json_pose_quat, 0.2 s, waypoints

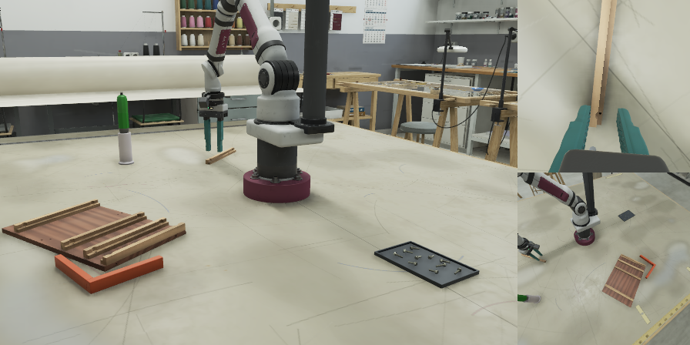R 27 -367 48, 0 0 -100, -69 73 0, 28. Camera 574 1058 379, -43 -87 -26, -90 44 0
{"arm": {"position": [0.027, -0.367, 0.048], "rotation": [0.001, -0.369, 0.929, -0.001], "gripper": 0.028}}

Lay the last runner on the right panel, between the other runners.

{"arm": {"position": [0.011, -0.387, 0.038], "rotation": [0.000, -0.364, 0.931, -0.002]}}
